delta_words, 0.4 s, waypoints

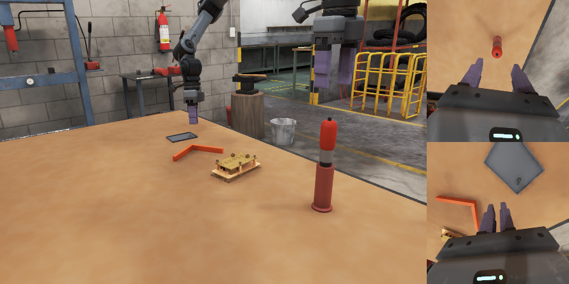R -93 316 1151, 0 99 -17, 18 17 97, 14. L 245 97 627, 0 100 0, 85 0 53, 62. Base. Camera 400, -1 33 94, 100 4 0

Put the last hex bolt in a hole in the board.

R left 12 down 23 away 43 tipaway 9 cw 14 tipright 1 L right 0 B500500500
